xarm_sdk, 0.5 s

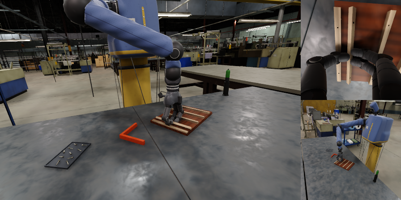R 731 6 17, 1 -2 -100, -50 86 -2, 1, tips 0 -14 157, 15 9 159, -15 9 159. Base. Camera 1343 -292 374, -91 27 -31, 30 95 -6
arm.set_servo_cartesian([730.6, 5.7, 16.9, -178.7, 0.1, -149.8])
arm.set_gripper_position(4)
arm.move_thumb(0.0, -14.2, 157.5)
arm.move_index(15.2, 9.1, 159.0)
arm.move_middle(-15.2, 9.1, 159.2)
base.move(0.0, 0.0, 0.0)

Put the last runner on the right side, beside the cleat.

arm.set_servo_cartesian([730.2, 5.7, 14.3, -178.8, 0.1, -149.8])
arm.set_gripper_position(43)
arm.move_thumb(0.0, -18.5, 157.8)
arm.move_index(15.2, 13.2, 159.2)
arm.move_middle(-15.2, 13.2, 159.3)
